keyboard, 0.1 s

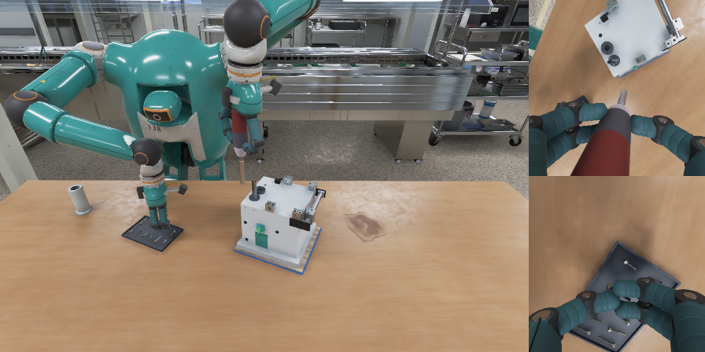R -290 575 643, 0 100 0, 20 0 -98, 0, tips 0 -6 129, 12 4 130, -12 5 130. L -46 275 549, -8 99 14, 54 16 -83, 21, tips 0 20 129, 12 -17 130, -12 -20 130. Base. Camera 607, 0 54 84, 100 0 0

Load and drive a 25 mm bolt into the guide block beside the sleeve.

R> d6 r4 s3 i1 e1 l3 L> a6 f2 s1 x15
